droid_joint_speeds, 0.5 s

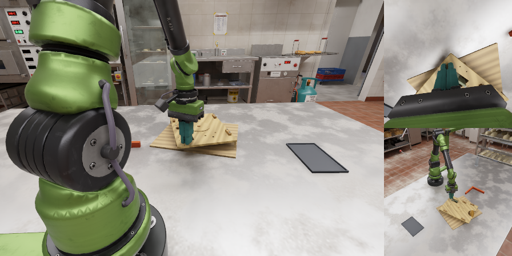R joints 24 19 3 125 -12 42 0, 309 -118 50, 0 0 -100, 51 86 0, 5. Camera -174 -122 314, 90 -2 -43, -3 -100 -1

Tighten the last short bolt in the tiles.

[-0.11, 0.00, -0.11, 0.00, 0.06, -0.01, 0.54, 0.94]
